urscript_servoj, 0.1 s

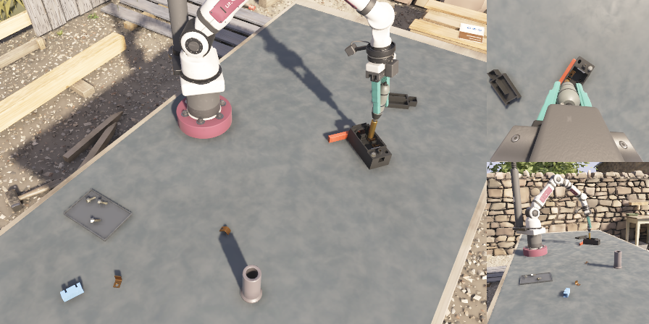R joints 20 36 87 -24 52 28, 464 -199 151, 16 -20 -97, -81 -59 -2, 30. Camera -66 -1007 880, 13 67 -73, 98 -18 0
servoj([0.3440, 0.6296, 1.5211, -0.4254, 0.9132, 0.4823])
rq_move(158)

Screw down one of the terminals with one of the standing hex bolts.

servoj([0.3438, 0.6319, 1.5231, -0.4252, 0.9081, 0.4854])
rq_move(255)
